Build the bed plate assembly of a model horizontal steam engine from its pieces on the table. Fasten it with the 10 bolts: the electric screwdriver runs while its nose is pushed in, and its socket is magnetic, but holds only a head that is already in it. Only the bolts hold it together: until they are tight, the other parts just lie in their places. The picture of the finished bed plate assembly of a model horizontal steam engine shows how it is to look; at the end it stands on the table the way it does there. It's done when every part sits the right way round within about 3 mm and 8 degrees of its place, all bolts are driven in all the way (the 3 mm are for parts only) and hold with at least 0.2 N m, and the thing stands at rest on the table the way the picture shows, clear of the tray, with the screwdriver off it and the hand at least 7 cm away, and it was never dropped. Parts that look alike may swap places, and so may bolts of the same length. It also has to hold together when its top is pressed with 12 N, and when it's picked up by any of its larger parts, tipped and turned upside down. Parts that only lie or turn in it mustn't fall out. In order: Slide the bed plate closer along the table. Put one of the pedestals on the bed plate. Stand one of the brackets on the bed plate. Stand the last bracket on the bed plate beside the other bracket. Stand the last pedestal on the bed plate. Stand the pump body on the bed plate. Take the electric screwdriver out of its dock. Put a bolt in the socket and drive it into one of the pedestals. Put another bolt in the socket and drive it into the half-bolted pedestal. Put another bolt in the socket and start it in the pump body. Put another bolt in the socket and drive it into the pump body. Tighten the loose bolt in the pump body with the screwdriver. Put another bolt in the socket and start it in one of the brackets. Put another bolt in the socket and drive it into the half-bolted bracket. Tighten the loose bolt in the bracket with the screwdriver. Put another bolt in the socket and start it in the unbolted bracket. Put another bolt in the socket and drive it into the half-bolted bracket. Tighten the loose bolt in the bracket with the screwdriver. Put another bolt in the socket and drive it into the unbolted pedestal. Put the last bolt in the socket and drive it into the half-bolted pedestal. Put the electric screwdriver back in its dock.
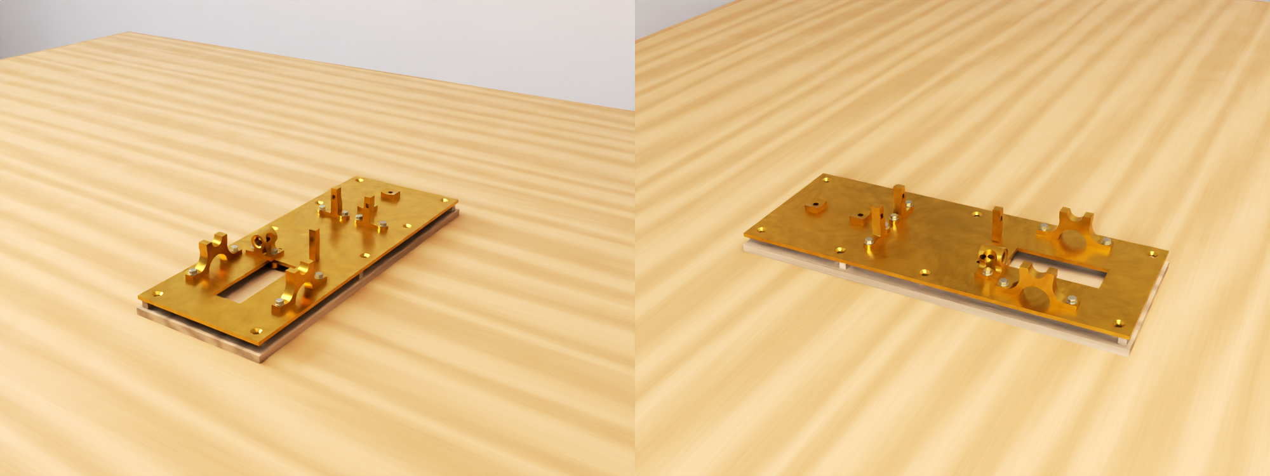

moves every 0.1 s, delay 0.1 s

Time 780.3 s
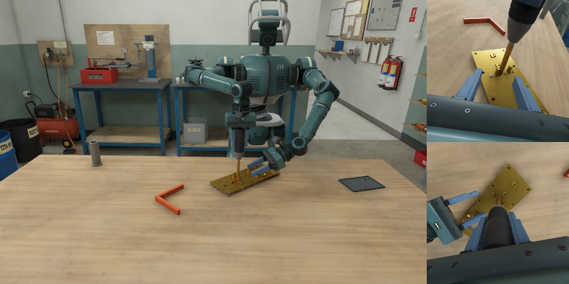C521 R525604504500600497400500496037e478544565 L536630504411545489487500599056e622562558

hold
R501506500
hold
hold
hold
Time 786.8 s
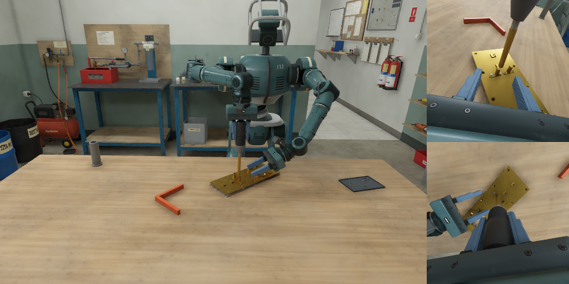C521 R527596501500600498400500496037e483541563 L536630504411545489487500599056e622562558

R504508496
R501510500
R501509501
R501506500
hold
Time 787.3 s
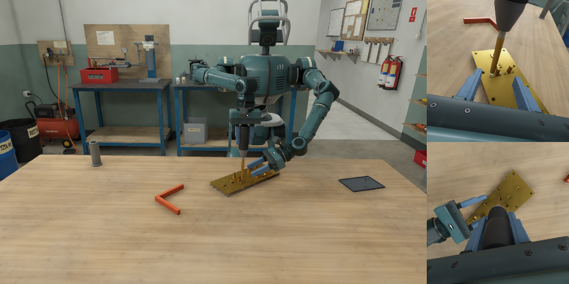C521 R529600499500600498400500496037e485543562 L536630504411545489487500599056e622562558

hold
R500498501
hold
hold
hold
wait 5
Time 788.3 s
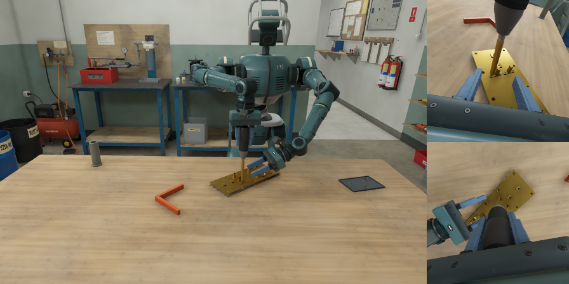C521 R529601499500600498400500496037e484543562 L536630504411545489487500599056e622562558

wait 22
R500499499
R499500499
R499502500
R499502500
R500502500
R501503500
